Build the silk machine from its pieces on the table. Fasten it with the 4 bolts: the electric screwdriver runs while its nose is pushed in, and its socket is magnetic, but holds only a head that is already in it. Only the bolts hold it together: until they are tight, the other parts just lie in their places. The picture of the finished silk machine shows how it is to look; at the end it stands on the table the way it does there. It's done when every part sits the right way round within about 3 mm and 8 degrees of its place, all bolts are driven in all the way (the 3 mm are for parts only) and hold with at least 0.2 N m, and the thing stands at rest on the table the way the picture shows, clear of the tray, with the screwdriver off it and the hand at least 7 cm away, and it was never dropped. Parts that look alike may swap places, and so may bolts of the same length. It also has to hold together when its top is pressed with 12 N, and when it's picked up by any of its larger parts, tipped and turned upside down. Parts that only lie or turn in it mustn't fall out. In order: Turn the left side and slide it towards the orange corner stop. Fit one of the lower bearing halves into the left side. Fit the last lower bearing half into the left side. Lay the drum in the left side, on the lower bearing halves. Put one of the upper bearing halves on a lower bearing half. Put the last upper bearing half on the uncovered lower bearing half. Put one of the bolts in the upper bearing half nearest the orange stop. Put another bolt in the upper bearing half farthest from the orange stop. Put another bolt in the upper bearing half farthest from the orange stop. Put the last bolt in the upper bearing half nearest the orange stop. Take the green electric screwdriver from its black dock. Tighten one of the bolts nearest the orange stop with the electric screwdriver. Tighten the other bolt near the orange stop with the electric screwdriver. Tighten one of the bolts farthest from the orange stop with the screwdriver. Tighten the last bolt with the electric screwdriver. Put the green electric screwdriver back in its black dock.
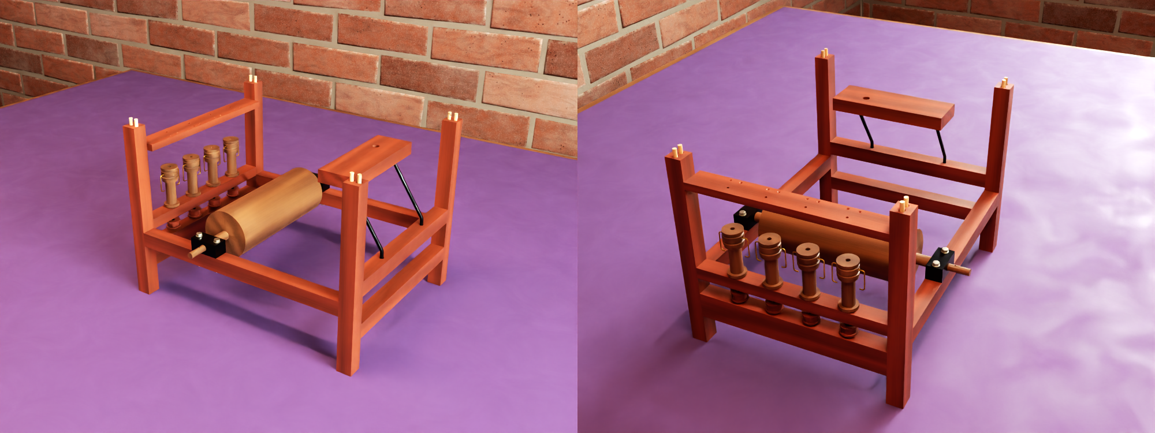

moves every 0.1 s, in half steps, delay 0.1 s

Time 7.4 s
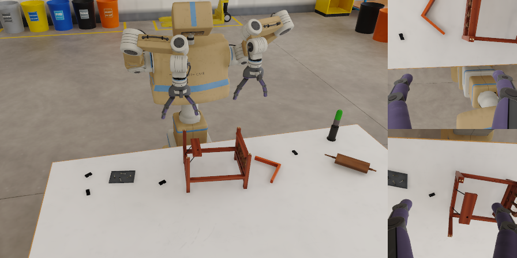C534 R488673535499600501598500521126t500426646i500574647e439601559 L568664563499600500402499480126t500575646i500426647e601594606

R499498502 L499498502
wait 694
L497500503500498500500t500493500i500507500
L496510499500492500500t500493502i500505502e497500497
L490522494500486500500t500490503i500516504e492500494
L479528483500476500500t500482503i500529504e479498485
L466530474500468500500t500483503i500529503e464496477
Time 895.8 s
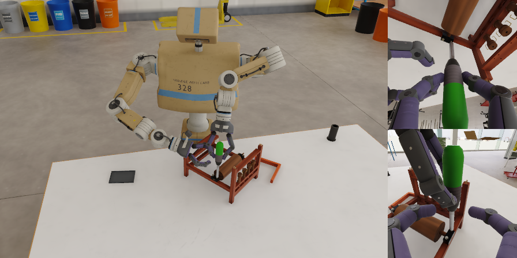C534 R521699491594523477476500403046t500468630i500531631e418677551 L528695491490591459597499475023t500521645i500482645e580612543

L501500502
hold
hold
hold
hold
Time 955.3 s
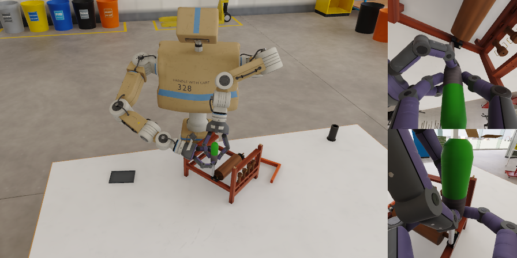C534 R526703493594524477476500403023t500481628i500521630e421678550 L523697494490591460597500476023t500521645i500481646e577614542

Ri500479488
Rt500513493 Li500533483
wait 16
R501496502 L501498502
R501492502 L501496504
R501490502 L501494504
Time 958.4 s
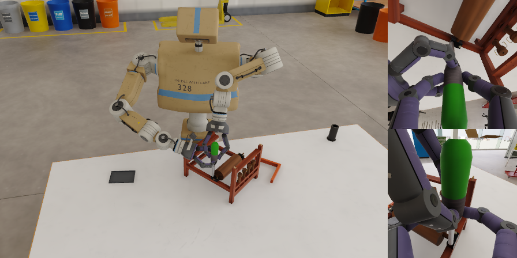C534 R526703493594524477476500403023t500480629i500520629e421678550 L523697494489591460597500475023t500521645i500481645e577614542

hold
hold
hold
Rt500513494
Rt500512495
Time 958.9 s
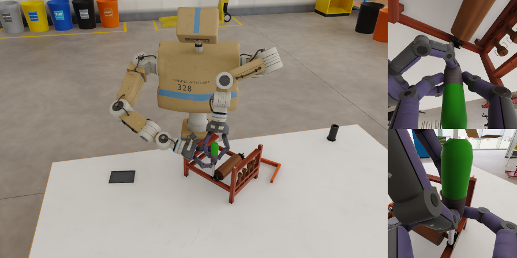C534 R526703493594524477476500403023t500481628i500521629e421678550 L523697494490591460597500475023t500521645i500481645e577614542

Rt500513494
hold
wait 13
R501496502 L501498504
R501494502t500512494i500481490 L501494504
R501492502t500506497i500491496
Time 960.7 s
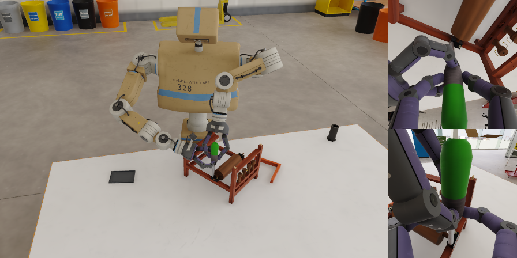C534 R526703493594524477476500403023t500480629i500520629e421678550 L523697494489591460597500475023t500521645i500481645e577614542

Rt500499500i500500501
Rt500498500i500502500
Rt500496500i500504500
Rt500494500i500506500
Rt500494501i500506501
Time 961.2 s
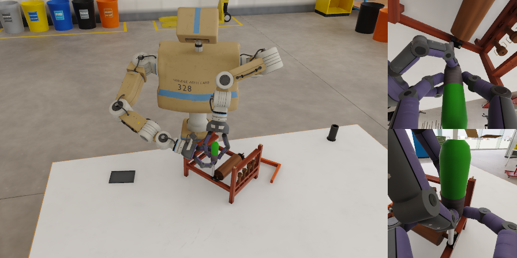C534 R526703493594524477476500403028t500477629i500522629e421678550 L523697494489591460597500475023t500521645i500481645e578613542

Rt500497501i500503501
R501498504
Rt500496500i500504500
R497496505t500496500 L501496502
R490490507 L501494502
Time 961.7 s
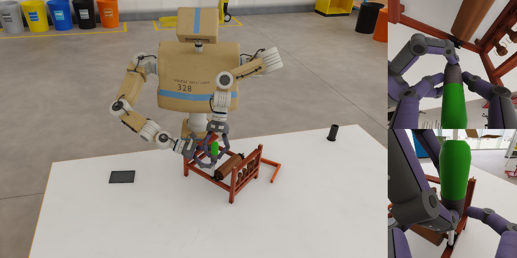C534 R526703493594524477476500403042t500470630i500529630e421678550 L523697494489591460597500475023t500521645i500481645e578613542

R480486510t500499500 L501490502
R472480510 L501484502
R470472511 L501476502
R474468510i500500501 L501476504
R481474507 L501480504e496488507
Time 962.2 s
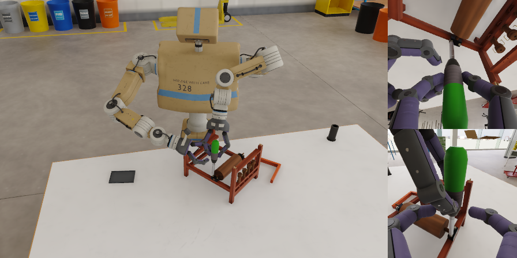C534 R519698495594524476475500403046t500468630i500531630e415677552 L523694494489591460597500475023t500521645i500481645e578612543

R491484505 L501484502
R497492503
hold
hold
hold
Li500532484
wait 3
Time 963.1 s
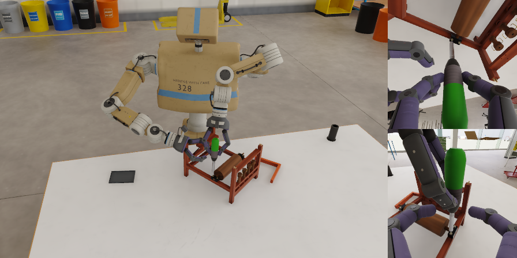C534 R517695495594524477476500403046t500468630i500531631e412676552 L523692494489591460597500475023t500521645i500481645e578610544

hold
Lt500477490
hold
hold
hold
hold
hold
hold
hold
hold
hold
hold
hold
hold
hold
hold
hold
hold
hold
hold
hold
hold
hold
hold
hold
hold
hold
hold
hold
hold
hold
hold
hold
hold
hold
hold
hold
hold
hold
hold
hold
hold
hold
hold
hold
hold
hold
hold
hold
hold
hold
hold
hold
hold
hold
hold
hold
hold
hold
hold
hold
hold
hold
hold
hold
hold
hold
hold
hold
hold
hold
hold
hold
hold
hold
hold
hold
hold
hold
hold
hold
hold
hold
hold
hold
hold
hold
hold
hold
hold
hold
hold
hold
hold
hold
hold
hold
hold
hold
hold
Li500531485
hold
hold
Li500532484
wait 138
R499496502 L501494504
R487492506497500505500 L503478503
R472488512494498510500 L507458502500498500500
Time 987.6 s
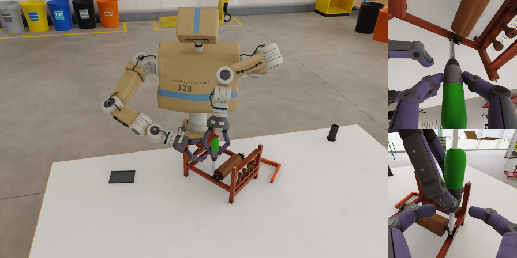C534 R517695495594524477476500403046t500468630i500531631e412676552 L523692494489591460597500475023t500521645i500481645e578610544

R454484519493496519500e463456502 L522438498500496500500
R442482523489494528500 L541426491500494500500
R437480526489492534500 L567430485500494500500
R437480528489490536500 L584442482500492500500
R437480528491488536500 L594456480499492498500
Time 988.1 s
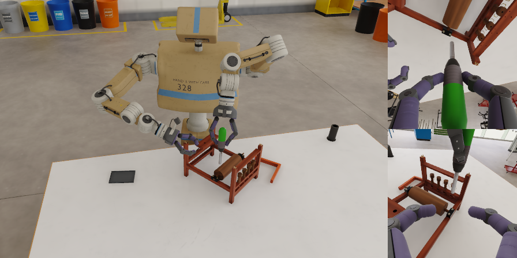C534 R504692500589540477481488403046t500468630i500531631e401664554 L532677492491591460598500479023t500521645i500481645e584603549

R435480529491486534500 L596468481499492498500
R434480531491486536500 L600476480499492498500e553498518
R436482533491486536500 L599480482500494500500
R436484531493484535500 L597484483500494500500
R435484533495482535500 L600490480499492498500
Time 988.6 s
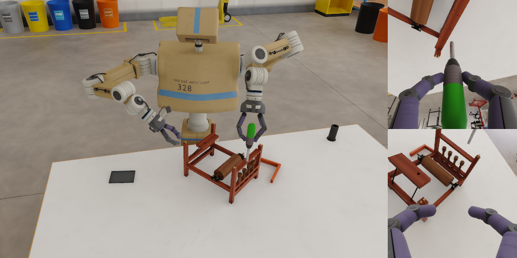C534 R486688507574564481497475403046t500468630i500531631e393649557 L558669486494591459599500485023t500521645i500481645e600601555

R435484533495482535500e496440509 L602494479499492498500
R436484533495482535500 L600494480498492499500
R435482533495482535500 L600496480498492499500
R436484533497482534500e507438510 L598500479499492498500
R436486533500480535500e511428516 L599504476499492498500
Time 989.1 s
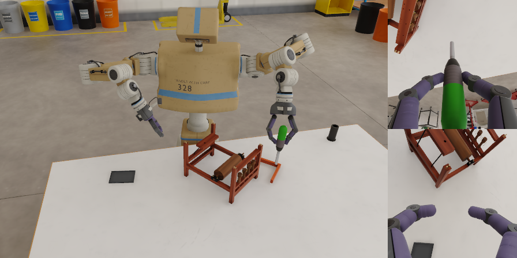C534 R467685515554583487521471406046t500468630i500531631e391635561 L586668480497591459600500492023t500521645i500481645e612605558

R436486533501480533500e513430517 L597506477498492499500
R435486533501478533500e516434518 L600508478498492499500e515532485
R437486534501478533500e518434520 L600508480498492499500
R437492534503478532500e522438521 L596516481499492498500
R435492533505478532500e524442520 L588516481499494498500e492534471
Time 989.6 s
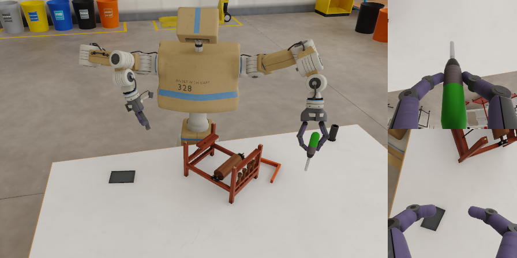C534 R449682524528596493546481413046t500468630i500531631e392617567 L614671473500591458600499499023t500521645i500481645e618611557

R433498534505478532500e526448518 L563524486498494499500
R436506531506480529500e525454516 L534530495
R455516523506486521500e525468507 L510520499
R475522513504490513500
R488518508e514494492
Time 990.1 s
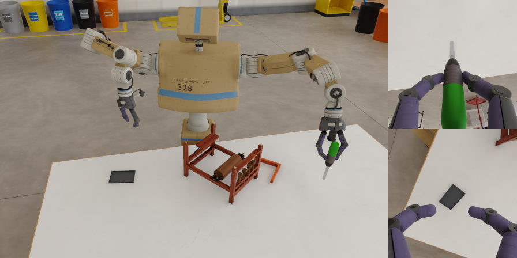C534 R433684531504600500564498423046t500468630i500531631e396604573 L629678470502591458600499503023t500521645i500481645e619618554

R495506504
hold
hold
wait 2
R499498502501500502500
hold
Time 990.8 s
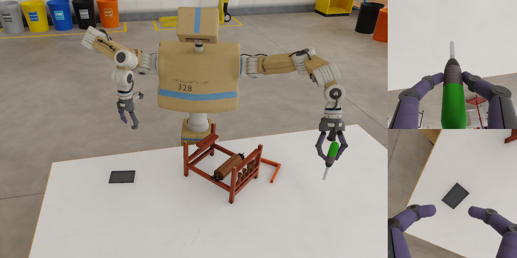C534 R432686531501600501565500424046t500468630i500531631e397604573 L629678469502591458600499503023t500521645i500481645e619618554

hold
hold
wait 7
B497501505
B490503516
B482505530
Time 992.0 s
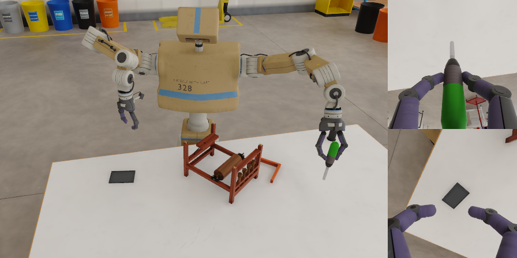C534 R432686531500600501566501425046t500468630i500531631e398603573 L630678470503591458600499503023t500521645i500481645e619618555

B474507543
B466508554
L500496506 B460509564
B457510569
B455510572
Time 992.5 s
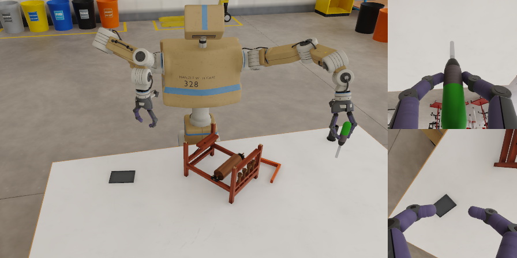C534 R452686535500600501578501437046t500468630i500531631e411603570 L658678509510591459598499521023t500521645i500481645e633618591

B455510573
B457510570
B461510563
R498500501499500498500 B467508554
R498500499 B474506542
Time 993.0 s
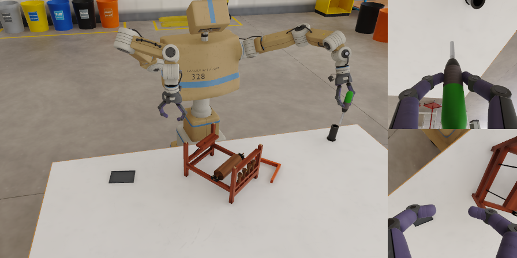C534 R481686546499600501591501459046t500468630i500531631e432603569 L685678574520590462589499545023t500521645i500481645e641618646

Li500531485 B483505527
B492503513
hold
hold
hold
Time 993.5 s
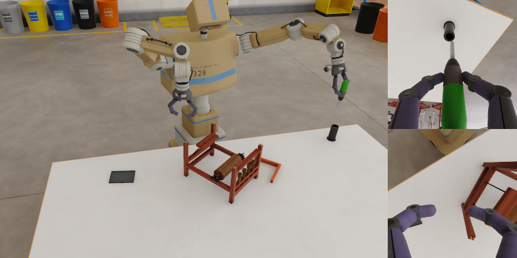C534 R490686552500600501595501468046t500468630i500531631e439604570 L691678598523591465585499553023t500521645i500481645e640618665

hold
hold
hold
hold
hold
